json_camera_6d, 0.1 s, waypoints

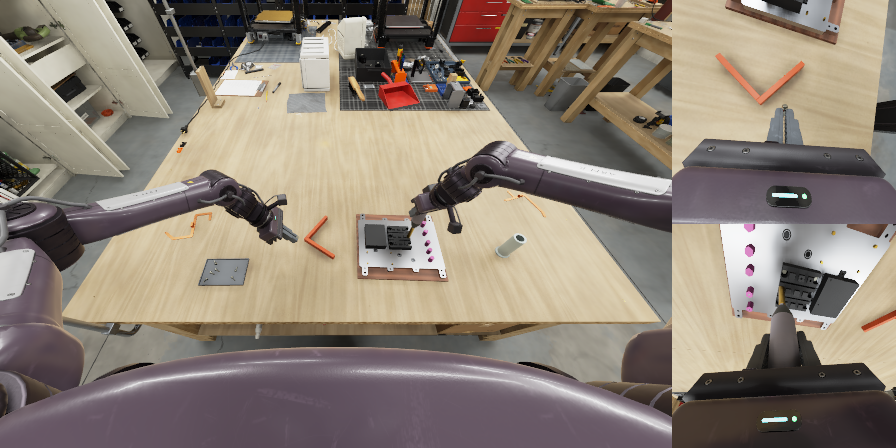R 260 -39 700, -10 24 97, -96 21 -15, 36. L -140 46 732, 53 48 69, 13 77 -63, 3. Base. Head 0 55. Camera 725, 0 -57 -82
{"right": {"position": [0.260, -0.039, 0.700], "rotation": [0.244, 0.947, -0.207, -0.964, 0.214, -0.155], "gripper": 0.036}, "left": {"position": [-0.140, 0.046, 0.732], "rotation": [0.836, -0.424, -0.348, 0.126, 0.765, -0.632], "gripper": 0.003}, "base": [0.000, 0.000, 0.000], "head": [-0.002, 0.959]}

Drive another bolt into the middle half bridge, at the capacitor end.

{"right": {"position": [0.259, -0.038, 0.701], "rotation": [0.243, 0.948, -0.205, -0.965, 0.213, -0.156], "gripper": 0.000}, "left": {"position": [-0.122, 0.036, 0.729], "rotation": [0.831, -0.336, -0.443, 0.019, 0.813, -0.581], "gripper": 0.000}, "base": [0.000, 0.000, 0.001], "head": [0.004, 0.959]}
